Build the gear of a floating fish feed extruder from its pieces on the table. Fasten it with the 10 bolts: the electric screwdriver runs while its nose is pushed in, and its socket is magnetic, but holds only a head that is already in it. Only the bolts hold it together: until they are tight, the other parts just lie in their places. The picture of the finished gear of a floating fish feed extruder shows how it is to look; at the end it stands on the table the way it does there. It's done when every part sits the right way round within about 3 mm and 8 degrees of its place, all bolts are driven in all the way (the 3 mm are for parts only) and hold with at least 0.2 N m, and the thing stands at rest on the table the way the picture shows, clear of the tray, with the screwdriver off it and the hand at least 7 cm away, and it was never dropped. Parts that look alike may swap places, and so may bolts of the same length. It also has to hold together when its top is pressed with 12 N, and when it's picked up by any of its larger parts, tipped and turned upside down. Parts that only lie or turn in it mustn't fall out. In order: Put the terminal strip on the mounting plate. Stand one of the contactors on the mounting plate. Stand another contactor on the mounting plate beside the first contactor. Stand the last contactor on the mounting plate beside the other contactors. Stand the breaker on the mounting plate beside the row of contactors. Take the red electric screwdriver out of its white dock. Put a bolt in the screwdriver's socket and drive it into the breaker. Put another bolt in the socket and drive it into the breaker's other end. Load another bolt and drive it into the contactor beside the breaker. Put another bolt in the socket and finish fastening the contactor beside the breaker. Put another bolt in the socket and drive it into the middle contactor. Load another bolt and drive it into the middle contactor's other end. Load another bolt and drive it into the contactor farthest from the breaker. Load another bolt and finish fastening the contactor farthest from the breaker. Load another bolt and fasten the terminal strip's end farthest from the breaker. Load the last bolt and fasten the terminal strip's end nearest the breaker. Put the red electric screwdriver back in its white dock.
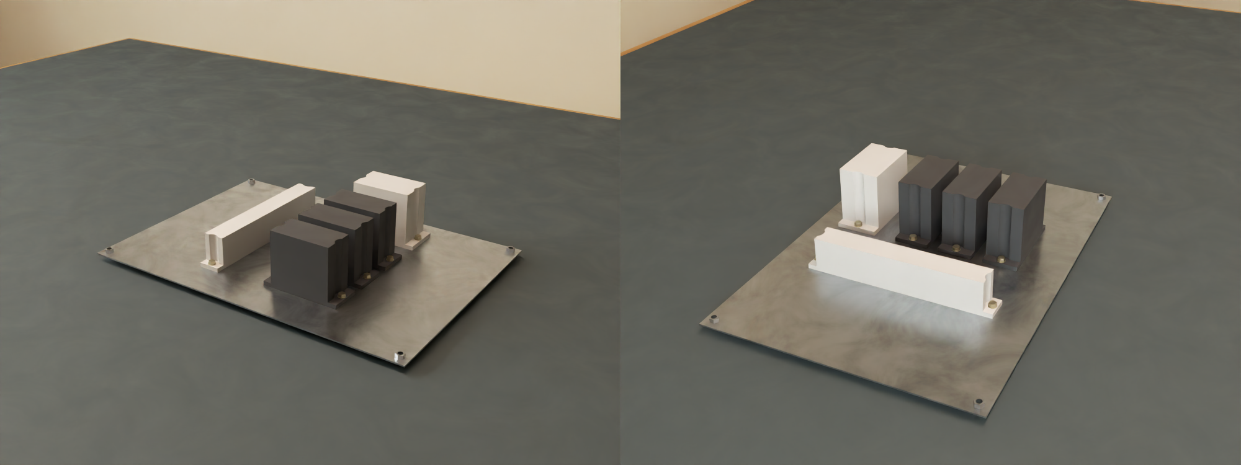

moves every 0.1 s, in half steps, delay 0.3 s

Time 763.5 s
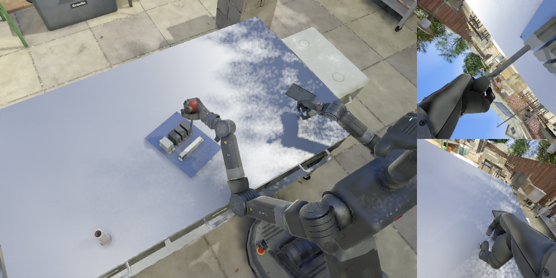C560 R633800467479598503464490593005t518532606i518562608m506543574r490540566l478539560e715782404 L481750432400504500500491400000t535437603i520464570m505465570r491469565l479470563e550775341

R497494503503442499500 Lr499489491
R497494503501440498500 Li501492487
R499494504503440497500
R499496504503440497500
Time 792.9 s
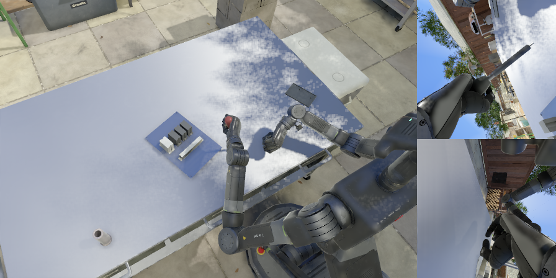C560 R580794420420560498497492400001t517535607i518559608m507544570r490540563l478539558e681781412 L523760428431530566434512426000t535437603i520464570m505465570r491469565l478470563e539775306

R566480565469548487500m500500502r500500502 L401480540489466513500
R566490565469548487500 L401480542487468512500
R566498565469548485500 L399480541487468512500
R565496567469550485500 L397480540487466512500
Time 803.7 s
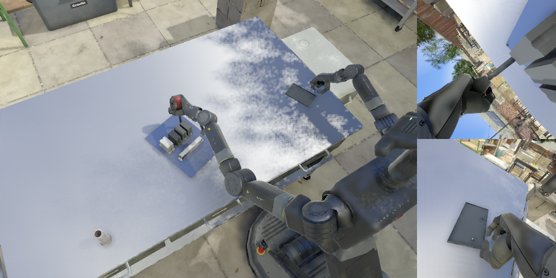C560 R661798504486597479434507575002t517534606i518560608m506543574r490540566l479539560e715762426 L464769448401515499498480402000t535437603i520464570m505465569r491469565l478470563e544758356

L499512496m500489490
hold
L499510497
hold
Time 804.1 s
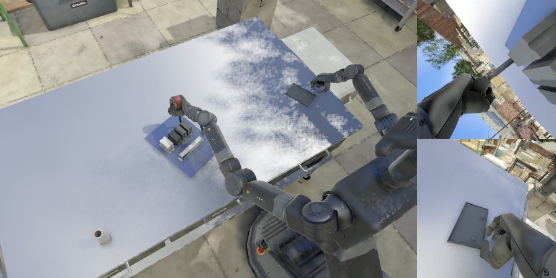C560 R661798504486597479434507575002t517534606i518560608m506543574r490540566l479539560e715762426 L464770448401515499498480402000t535437603i520464570m505465569r491469565l478470563e544758356

L499508497m500490488
hold
L499508496l500489484
L501508496
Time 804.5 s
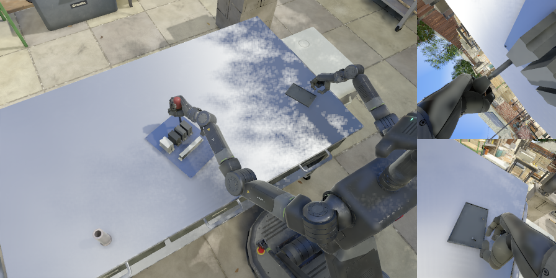C560 R661798504486597479434507575002t517534606i518560608m506543574r490540566l479539560e715762426 L464771448401516499498480402000t535437603i520464569m505464570r491469565l478470563e544757356

L501510496
hold
hold
hold
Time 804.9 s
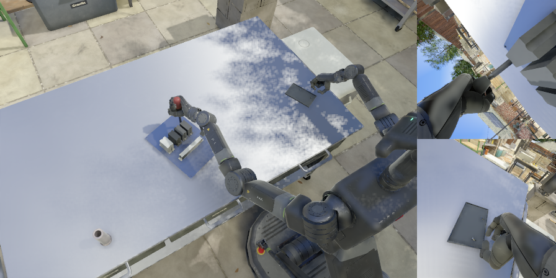C560 R661798504486597479434507575002t517534606i518560608m506543574r490540566l479539560e715762426 L464771448401516499497480402000t535437603i520464569m505464570r491469565l479470563e544757356

Lm501490487r499489491
hold
L501508496
L501510496m500490487
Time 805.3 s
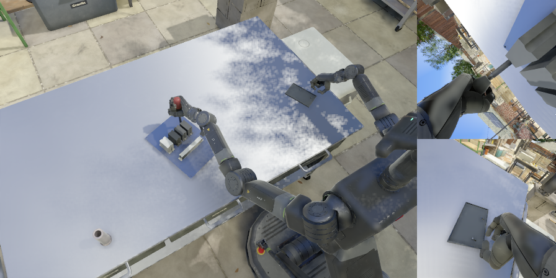C560 R661798504486597479434507575002t517534606i518560608m506543574r490540566l479539560e715762426 L464771448401516499497480402000t535437603i520464569m505464570r491469565l479470563e544757356

hold
hold
hold
hold
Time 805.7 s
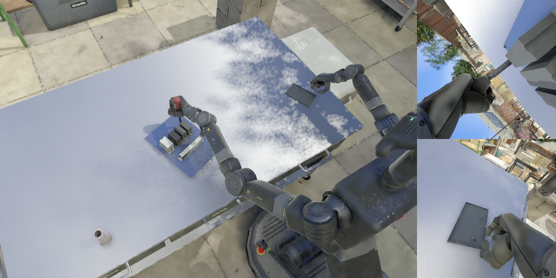C560 R661798504486597479434507575002t517534606i518560608m506543574r490540566l479539560e715762426 L464771448401516499497480402000t535437603i520464569m506465570r491469565l479470563e544757356

hold
hold
L501508496
L501510496m500490486
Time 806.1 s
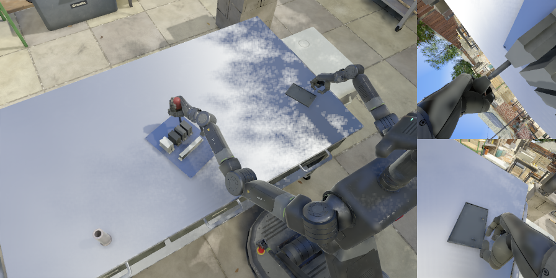C560 R661798504486597479434507575002t517534606i518560608m506543574r490540566l479539560e715762426 L464771448401516499497480402000t535437603i520464569m506465570r491469565l479470563e544757356

Li500492487
hold
hold
hold
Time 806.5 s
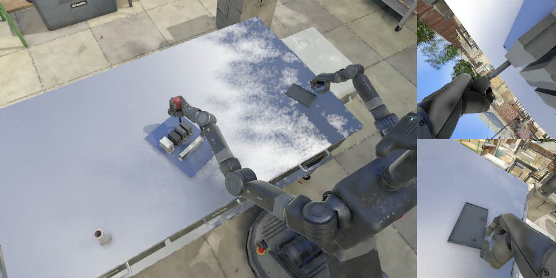C560 R661798504486597479434507575002t517534606i518560608m506543574r490540566l479539560e715762426 L464771448401516499497480402000t535437603i520464569m506465570r491469565l479470563e544757356

Li501492488
hold
hold
L501510496
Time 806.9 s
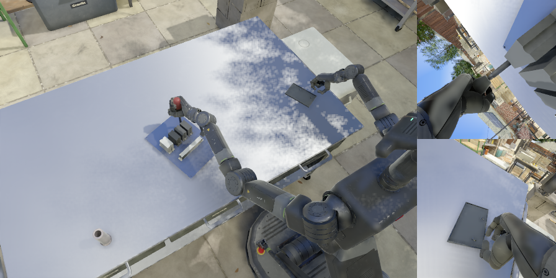C560 R661798504486597479434507575002t517534606i518560608m506543574r490540566l479539560e715762426 L464772448401516499497480402000t535437603i519464569m506465570r491469565l479470563e545757356

hold
hold
hold
hold
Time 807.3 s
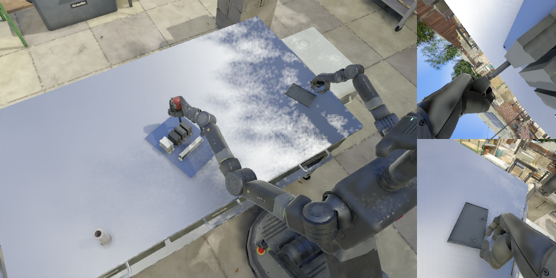C560 R661798504486597479434507575002t517534606i518560608m506543574r490540566l479539560e715762426 L464772448401516499497480402000t535437603i520464569m506465570r491469565l479470563e545757356

hold
hold
hold
L501510496m500491486
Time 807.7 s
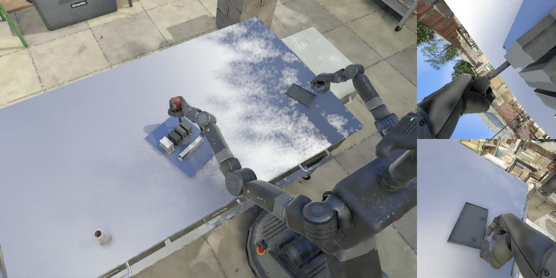C560 R661798504486597479434507575002t517534606i518560608m506543574r490540566l479539560e715762426 L464772448401516499497480402000t535437603i520464569m506465570r491469565l479470563e545757356

hold
hold
hold
hold
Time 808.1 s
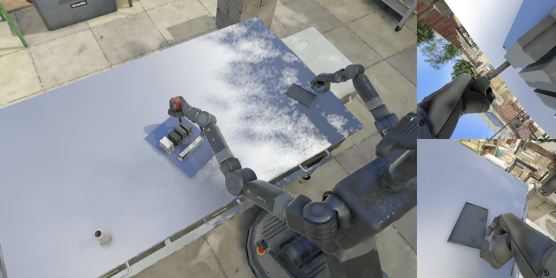C560 R661798504486597479434507575002t517534606i518560608m506543574r490540566l479539560e715762426 L464772448401516499498480402000t535437603i520464569m506465570r491469565l479470563e545757356

hold
hold
hold
hold
Ll499489485
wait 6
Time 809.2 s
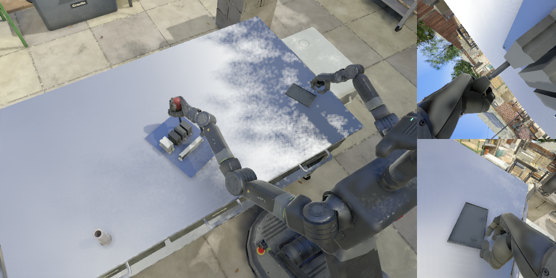C560 R661798504486597479434507575002t517534606i518560608m506543574r490540566l479539560e715762426 L464772448401516500497480402000t535437603i520464569m505465570r491469565l478470563e545757356

Lr498489491
Li501492489
Ll500489484
hold
hold
hold
hold
Lr499489490
hold
hold
hold
hold
hold
hold
hold
Lr499489491
hold
hold
hold
hold
hold
hold
hold
Li502492489
hold
Ll500489484
hold
hold
hold
Li501492489
hold
Lr500489490
hold
hold
hold
Lr499489491
hold
hold
Li500491489
hold
Lr498489491
hold
hold
hold
Li501492489
hold
hold
hold
Lr499489490
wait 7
Li502492489
hold
hold
hold
hold
hold
hold
Li501492488
R498502495 L501504496
R489516488 L501490498502498501500
R483528481 L497472501501500498500r499489491
R481534481 L492456506
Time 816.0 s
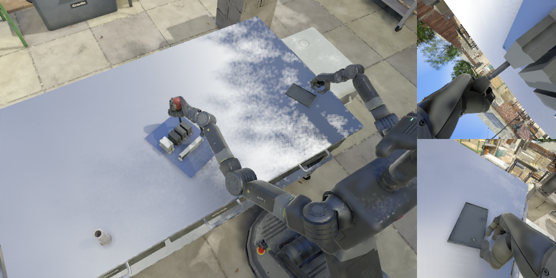C560 R661798504486597479434507575002t517534606i518560608m506543574r490540566l479539560e715762426 L464772448401516500497480402000t535437603i520464570m505465570r491469565l478470563e545757356

R487532483 L491432507
R495526490 L492426504
R500522494 L495424502i500492488
R501510498 L495432502
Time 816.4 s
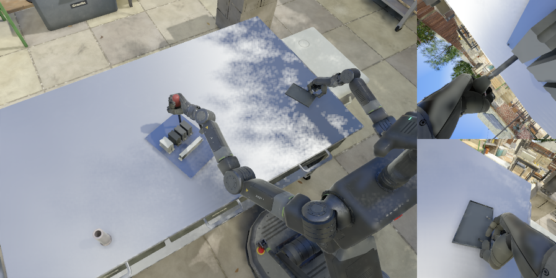C560 R657804501486597479434507575002t517534606i518560608m506543574r490540566l479539560e715765424 L462766450401517500496479402000t535437603i520464570m506465570r491469565l479470563e543756357

R499504497 L496450501
L498474499l500489485
hold
L501496498
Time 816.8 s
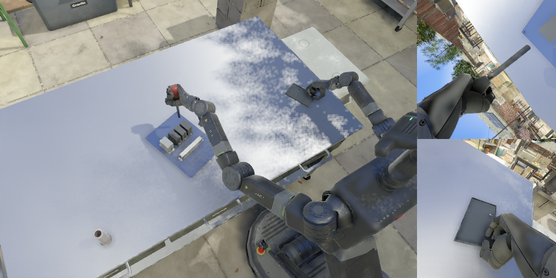C560 R657807500486597479434506575002t517534606i518560608m506543574r490540566l479539560e714766423 L461753451401516500497480402000t535437603i520464570m506465570r491469565l479470563e541750359

R501500498
hold
hold
hold
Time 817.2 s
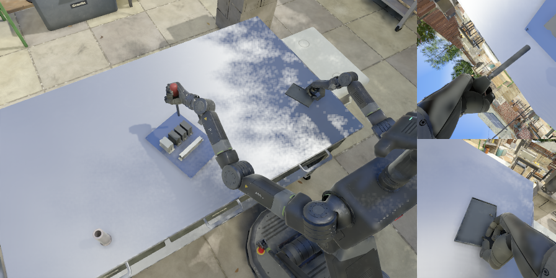C560 R657807500486597479434507575002t517535606i518560608m506543574r490540566l479539560e714766423 L461751451401516500497480402000t535437603i520464570m506465570r491469565l479470563e541749359

Rt500499501
Li501492488l499489485
hold
Rt500502501i500497500
R501502496t500504501i500495500
Rt500504500i501495500
R501500498i501495500
R501500498i500495499
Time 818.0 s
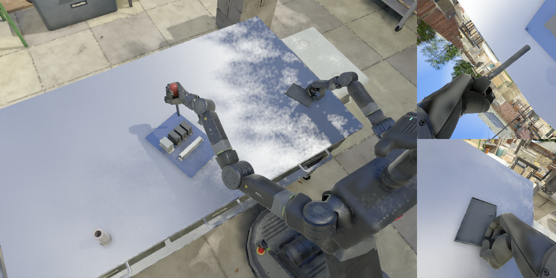C560 R657807500486597479434507575000t518536606i518558608m506543574r490540566l479539560e714766423 L461751451401516500497480402000t535437603i520464570m506465570r491469565l478470563e541749359

Rt499501501i500497500
Rt500498500i500499500
Rt500501499i501498499m500500499r500500499l500500499
Rt500503497i501496497m500500497r500500497l501500497
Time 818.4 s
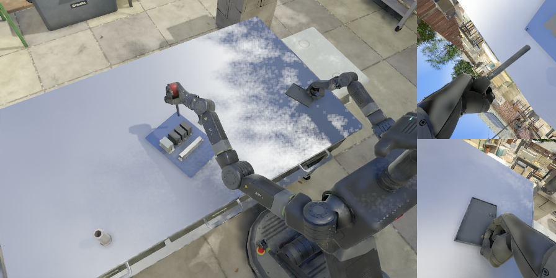C560 R657808500486597479434507575000t518539606i519553608m506543574r490540566l479539560e714766423 L461751451401516500497480402000t535437603i520464570m506465570r491469565l478470563e541749359

R501500498t500504498i501495497
R501500498m500500497r500500497l501501497
Rm500500497r500500497l501500497 Lr499490490
Rm500500497l500500498
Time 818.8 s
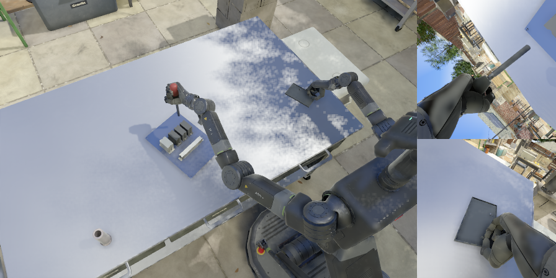C560 R657808500486597479434507575000t518539606i520552608m506543572r490540564l479539558e714767423 L461751451401516500497480402000t535437603i520464570m506465570r491469565l478470563e541749359

Rm500500497r500500497l500500498
Rm500500497l500500498 Ll500489485
Rm500500497r500501497l500501498
Ri500496498m500500497l500501498
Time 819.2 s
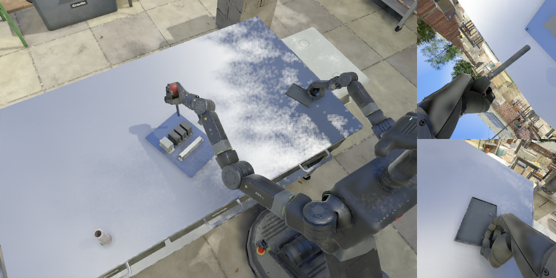C560 R657808500486597479434507575000t518539606i520552608m506544569r490540561l479539555e714766423 L461751451401516500497480402000t535437603i520464570m506465570r491469565l478470563e541749359

R501498496m500500497r500501498
R499486496m500501498r500501498l500501499
R496472492500504500500l500501499 Lr498489491
R487454483502510501500m500501499r499501499
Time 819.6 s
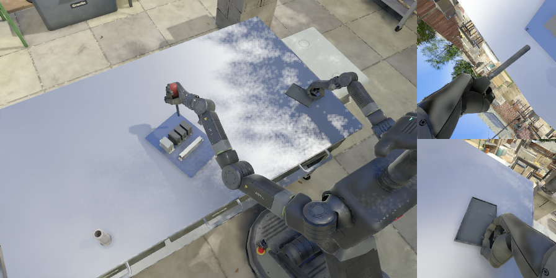C560 R657808500486597479434507575000t518539606i519552608m506544565r490541558l479540552e714766423 L461751451401516500497480402000t535437603i520464570m506465570r491469565l479470563e541749359

R474444465502518501500t501505498r499502499
R459444441504528501500e512524472
R444454423504538501500
R436474412504544499500
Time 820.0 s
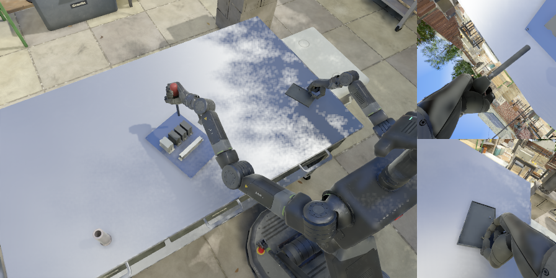C560 R656802498486597480437506577000t518539606i519552608m506545563r490542556l478541551e715766422 L461751451401516500497480402000t535437603i520464570m506465570r491469565l479470563e541749359

R433488413504546499500
R430496410504548501500
R431498412504548501500 Lm499491486
R431498412504548501500 Lr499489490
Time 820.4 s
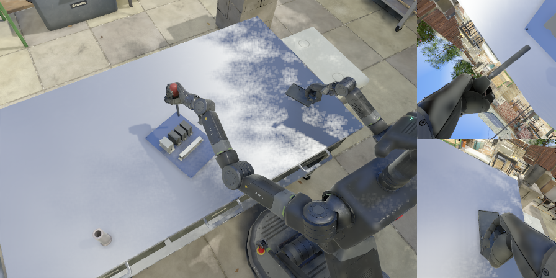C560 R644795484482598488459504591000t518539606i519552608m506545563r490543556l478542551e717772416 L461751451401516500497480402000t535437603i520464570m506465570r491469565l479470563e541749359

R430500410504546501500
R430502410504548501500
R433512413504546499500
R440530422504540499500 Ll499489485
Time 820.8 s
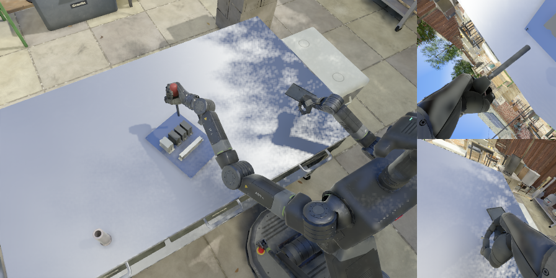C560 R631795467478597497491501600000t518539606i519552608m506545563r490543556l478542551e707782407 L461751451401516500497480402000t535437603i520464570m505465570r491469565l479470563e541749359

R453546435504532499500
R469552455502522501500 Lm500491486
R482548473500514500500
R493536489e498506489
